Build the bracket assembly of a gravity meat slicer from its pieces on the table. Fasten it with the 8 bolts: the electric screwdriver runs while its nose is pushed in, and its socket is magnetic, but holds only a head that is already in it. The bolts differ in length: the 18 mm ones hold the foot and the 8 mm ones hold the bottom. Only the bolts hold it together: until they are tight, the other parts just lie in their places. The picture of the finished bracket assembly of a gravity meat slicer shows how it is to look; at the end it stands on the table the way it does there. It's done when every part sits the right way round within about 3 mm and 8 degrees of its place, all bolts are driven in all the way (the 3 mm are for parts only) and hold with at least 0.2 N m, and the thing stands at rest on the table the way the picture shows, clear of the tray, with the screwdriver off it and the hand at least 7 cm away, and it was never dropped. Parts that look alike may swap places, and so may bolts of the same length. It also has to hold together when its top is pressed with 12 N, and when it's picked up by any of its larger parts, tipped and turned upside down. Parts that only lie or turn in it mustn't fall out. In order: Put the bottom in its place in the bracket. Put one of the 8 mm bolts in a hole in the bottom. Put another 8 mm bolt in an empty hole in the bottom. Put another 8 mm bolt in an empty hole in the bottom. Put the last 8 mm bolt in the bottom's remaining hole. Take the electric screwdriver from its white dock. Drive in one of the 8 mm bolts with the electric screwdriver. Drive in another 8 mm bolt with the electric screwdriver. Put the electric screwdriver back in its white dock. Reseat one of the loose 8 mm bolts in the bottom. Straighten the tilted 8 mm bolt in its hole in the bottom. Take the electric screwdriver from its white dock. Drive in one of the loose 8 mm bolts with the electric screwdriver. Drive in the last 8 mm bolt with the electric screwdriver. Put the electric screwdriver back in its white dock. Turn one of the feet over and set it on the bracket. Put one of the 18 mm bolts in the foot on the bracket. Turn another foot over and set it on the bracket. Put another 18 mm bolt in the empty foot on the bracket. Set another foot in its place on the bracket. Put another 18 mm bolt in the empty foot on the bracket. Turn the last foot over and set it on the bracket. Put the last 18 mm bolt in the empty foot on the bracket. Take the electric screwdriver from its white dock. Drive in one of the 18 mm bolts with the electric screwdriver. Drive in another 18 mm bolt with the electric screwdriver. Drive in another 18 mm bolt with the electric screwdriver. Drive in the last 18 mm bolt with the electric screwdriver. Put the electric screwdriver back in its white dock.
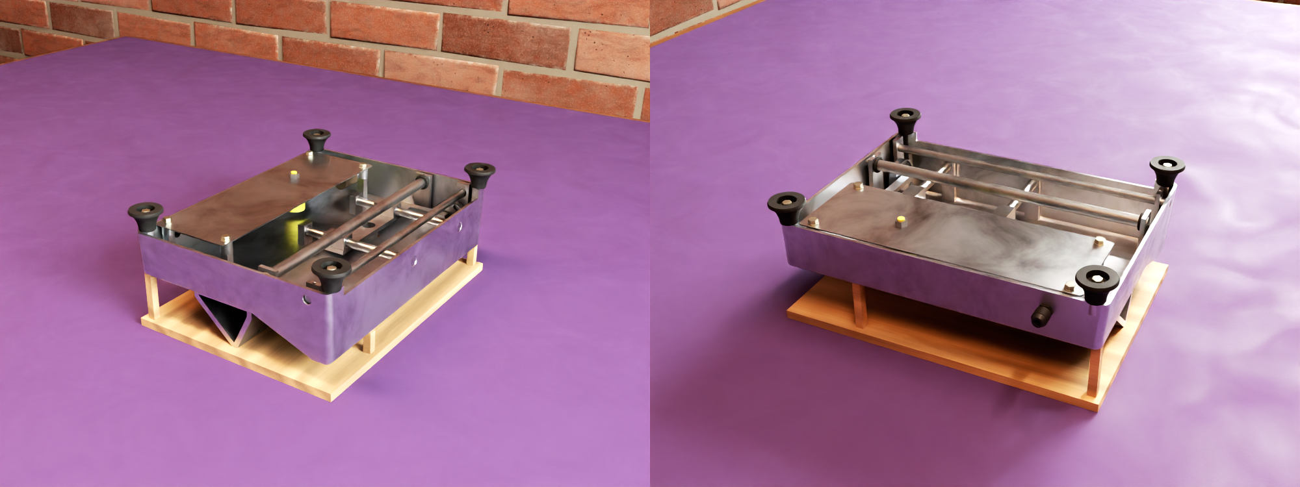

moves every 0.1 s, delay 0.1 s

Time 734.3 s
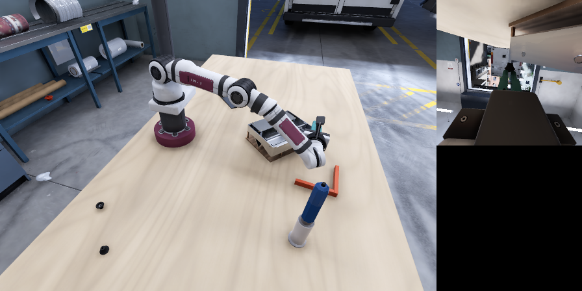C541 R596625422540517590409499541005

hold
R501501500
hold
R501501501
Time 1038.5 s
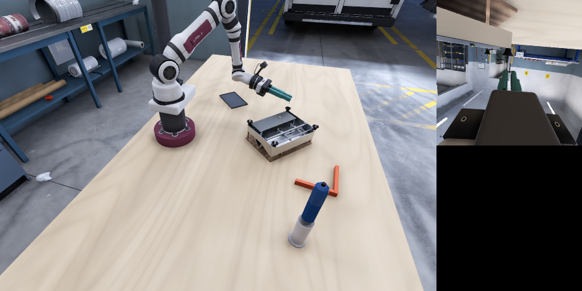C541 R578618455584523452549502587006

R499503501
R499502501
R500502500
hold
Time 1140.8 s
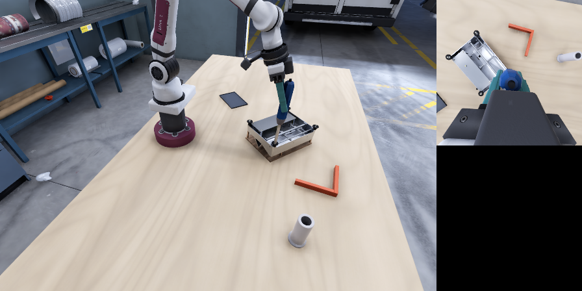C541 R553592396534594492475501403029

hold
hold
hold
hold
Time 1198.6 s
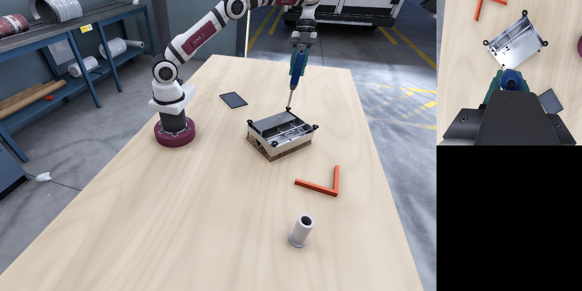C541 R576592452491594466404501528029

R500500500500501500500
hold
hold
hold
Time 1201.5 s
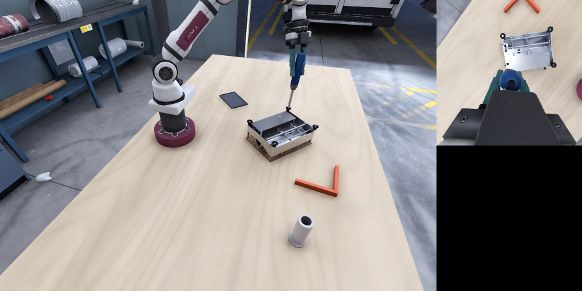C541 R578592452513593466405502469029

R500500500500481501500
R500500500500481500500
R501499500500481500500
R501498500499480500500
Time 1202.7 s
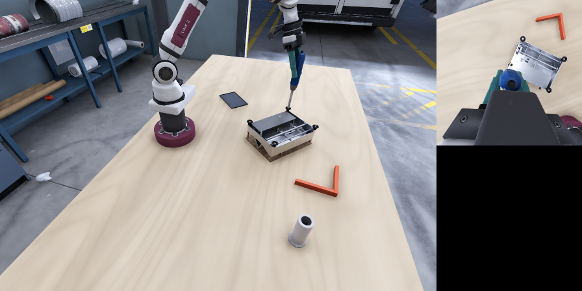C541 R578592453528593477434501425029

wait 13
R500501500
R500502500
R500504500
R500504500
R500504500
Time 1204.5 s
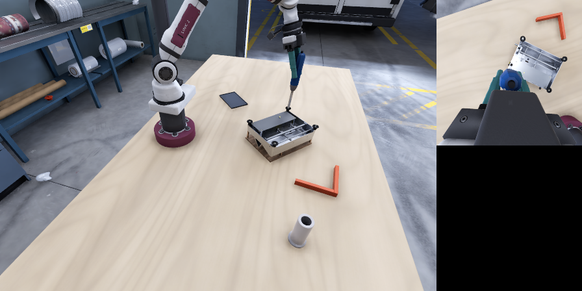C541 R578593453528593477434501425029

hold
R500504500
R500504500
R500504500
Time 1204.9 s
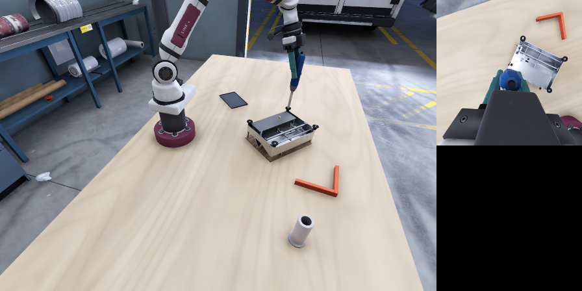C541 R578593453528593477434501425029

R500504500
hold
hold
hold
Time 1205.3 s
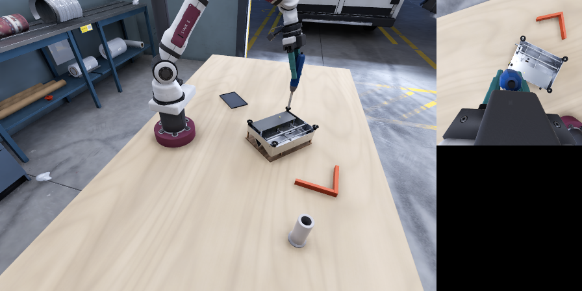C541 R578593453528593477434501425029

hold
hold
hold
hold
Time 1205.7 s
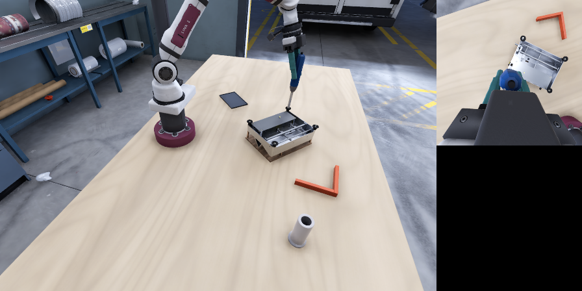C541 R578593453528593477434501425029

hold
hold
hold
R500504500
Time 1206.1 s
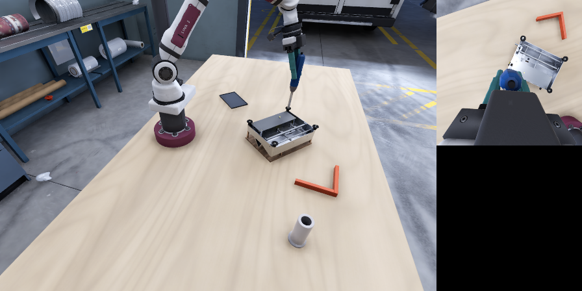C541 R578593453528593477434501425029

hold
hold
hold
hold
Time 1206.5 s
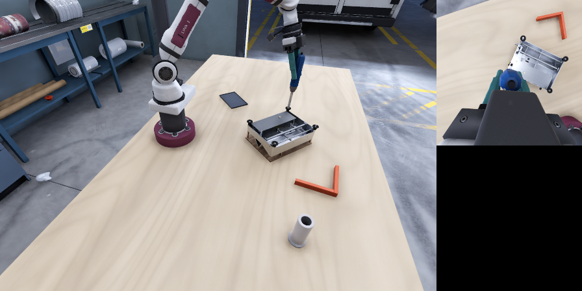C541 R578594453528593477434501425029

hold
hold
R500504500
hold
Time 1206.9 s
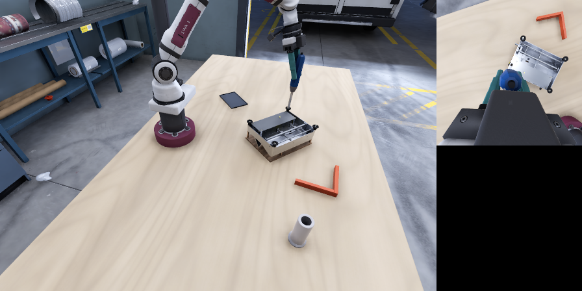C541 R578594453528593477434501425029

hold
hold
hold
hold
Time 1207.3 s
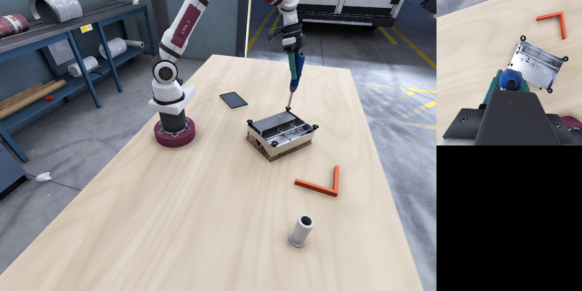C541 R578594453528593477434501425029

hold
R500504500
hold
hold
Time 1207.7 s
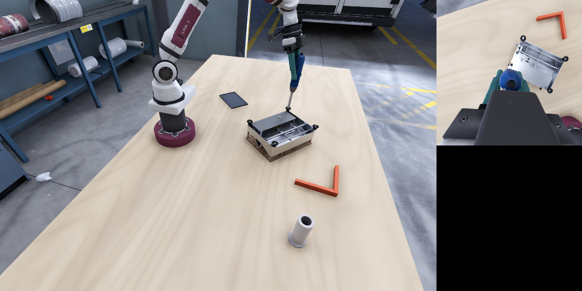C541 R578594453528593477434501425029

hold
hold
hold
hold
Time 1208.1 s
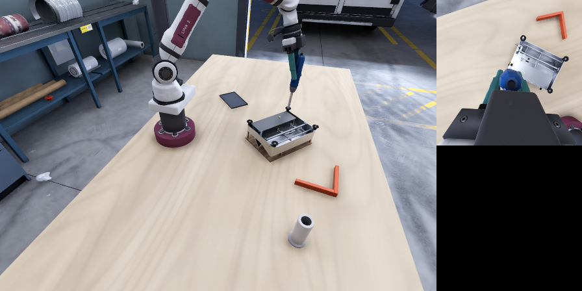C541 R578594453528593477434501425029

R500504500
hold
hold
hold
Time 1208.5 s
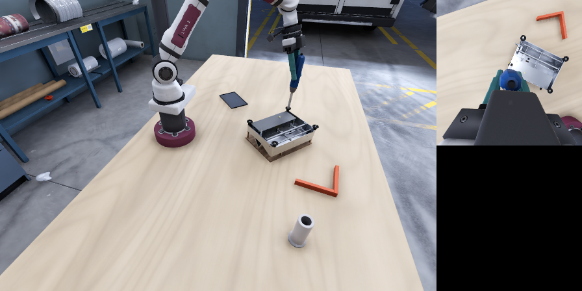C541 R578594453528593477434501425029

hold
hold
hold
hold
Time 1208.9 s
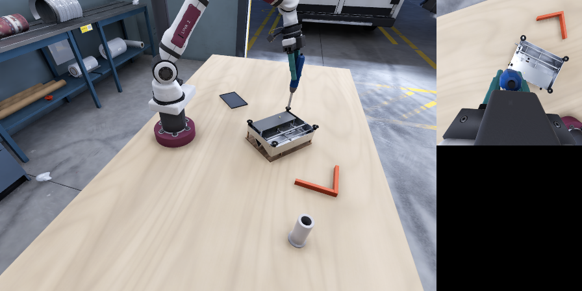C541 R578594453528593477434501425029

R500504500
hold
hold
hold
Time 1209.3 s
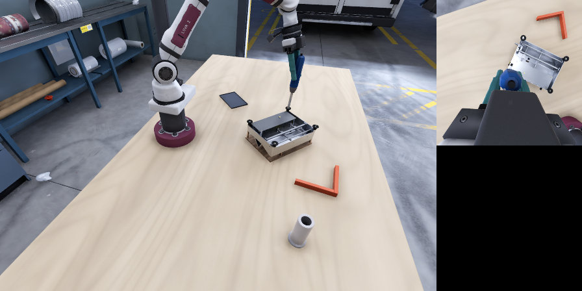C541 R578595453528593477434501425029

hold
hold
hold
hold
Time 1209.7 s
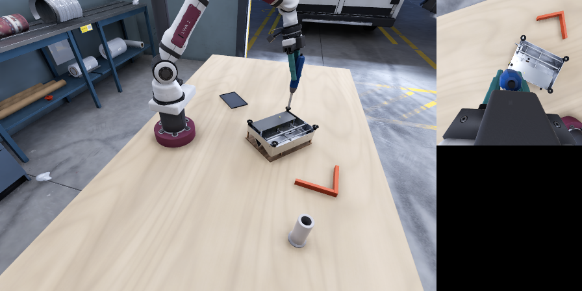C541 R578595453528593477434501425029

hold
hold
hold
hold
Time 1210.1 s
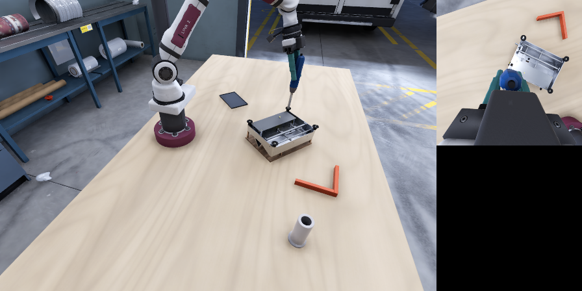C541 R578595453528593477434501425029

R500504500
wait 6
R500502500500498500500
R500500500500496500500
R500496500501496500500
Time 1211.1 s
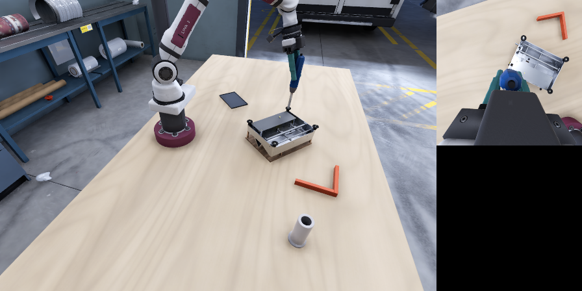C541 R578594453528593477435501424029

R500492500
R500492500
hold
R501497500
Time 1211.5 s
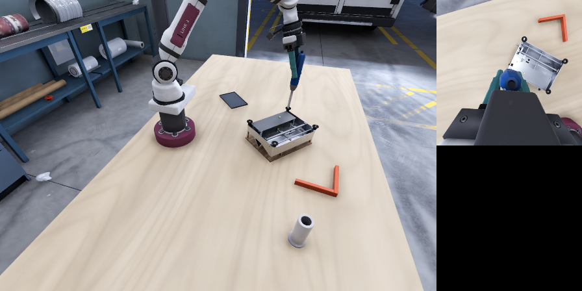C541 R578592453529593479437501422029

hold
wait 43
R500498500
R500493499500499500500
R501488496500498500500
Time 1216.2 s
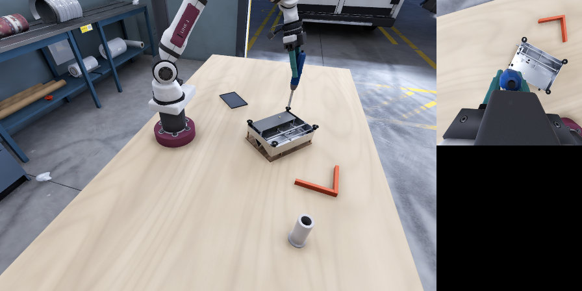C541 R578592453529593479437501422029

R507488488499494500500
R514492479499489500500
R520496471500485500500
R523498465500482500500
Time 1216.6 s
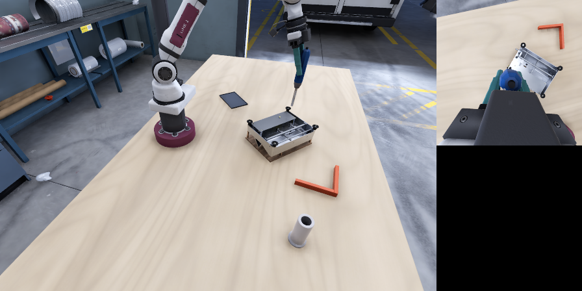C541 R581588448530593481445501417029

R523499461500480499500
R523498460499480499500
R521496464499483499500
R518496470499486499500
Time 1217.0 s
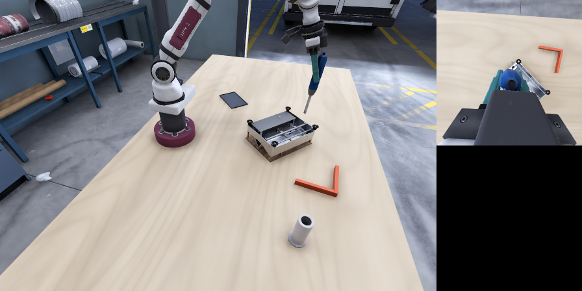C541 R590587433534594490469501405029

R513497477499489499500
R509498484500492500500
R506498490500495500500
R504499492500496499500
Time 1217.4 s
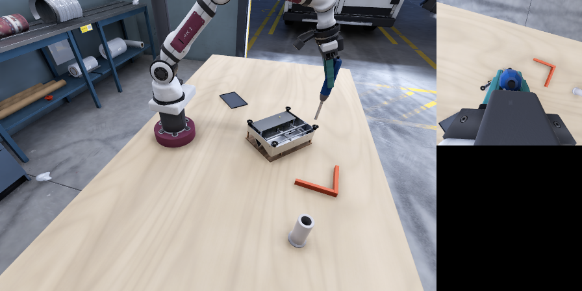C541 R596586423535593496486501401029

R502499495
R501500497500498500500
R501500498
R501501499
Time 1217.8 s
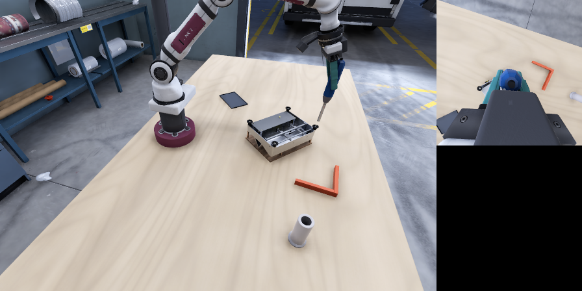C541 R597587420536593497490501400029

R500502500
hold
R500500501
R500500500
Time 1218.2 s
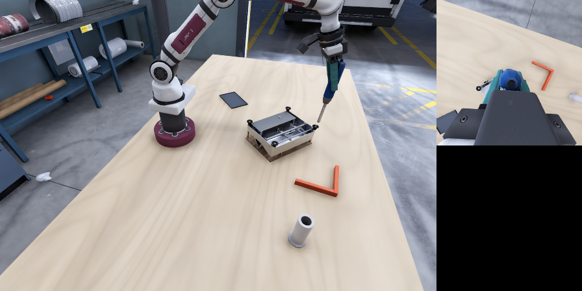C541 R598588420536593497491501400029

R500500500
hold
hold
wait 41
R500501500
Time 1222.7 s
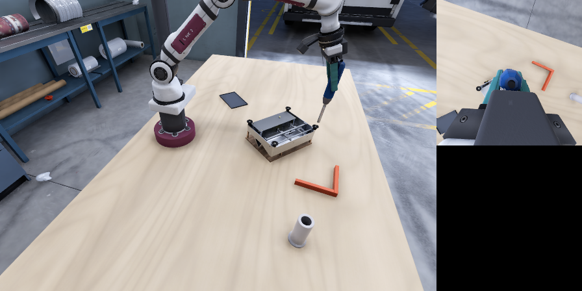C541 R598588420536593497491501400029

R499503501
R499504502
R499504502
R499504501
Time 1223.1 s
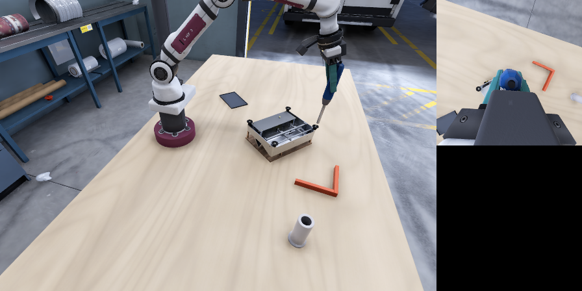C541 R597590421536593497491500400029

R499503501
hold
R499501501
hold
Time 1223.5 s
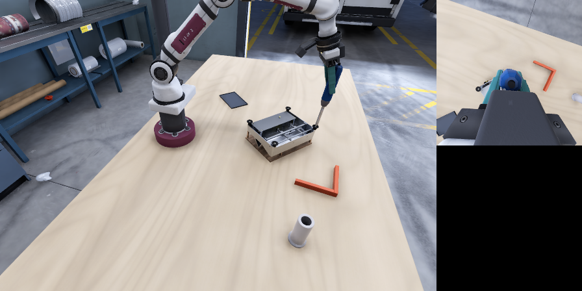C541 R597591421536593497491500400029

hold
hold
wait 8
R500499501499500500500
R500499502
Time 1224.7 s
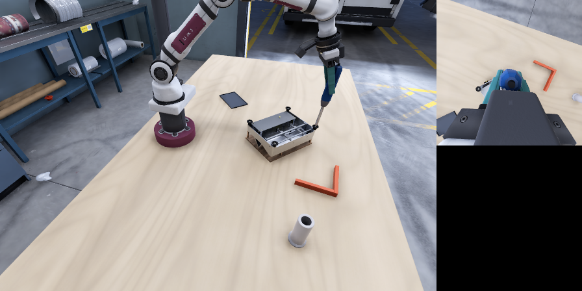C541 R597591421536593497491500400029

hold
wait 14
R500500500
R500501500
R500502500
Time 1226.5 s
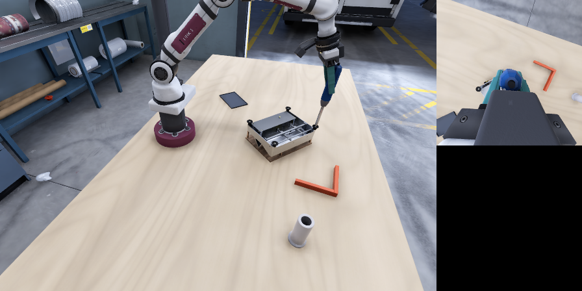C541 R597591422536593496491500400029

hold
R499501500
hold
hold
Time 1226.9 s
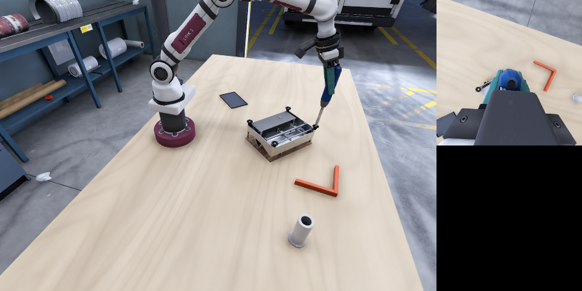C541 R597592422536593497491500400029

hold
hold
R500500500
hold
